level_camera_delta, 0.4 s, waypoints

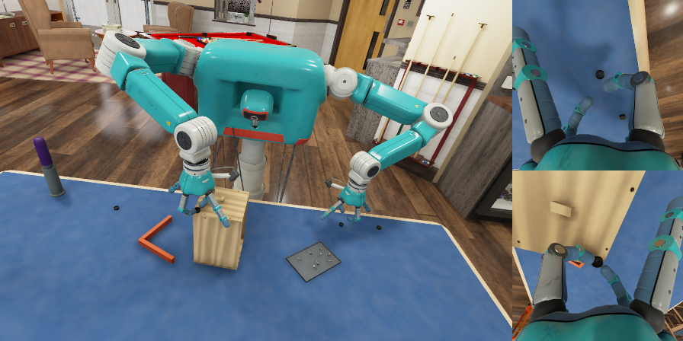R -97 498 545, 1 100 0, -57 0 -82, 17, tips 0 -15 111, 96 0 108, 0 15 111, -96 0 108. L 383 646 735, 0 100 0, -32 -1 95, 24, tips 0 19 111, 96 0 109, 0 -18 111, -96 0 109. Base. Camera 695, 6 55 83, 99 -11 0

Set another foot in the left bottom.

R491484505500496500506t500496500i500500500m500504500r500500500 L500500500500500500501i499500501m500500500r499500500 B500500500
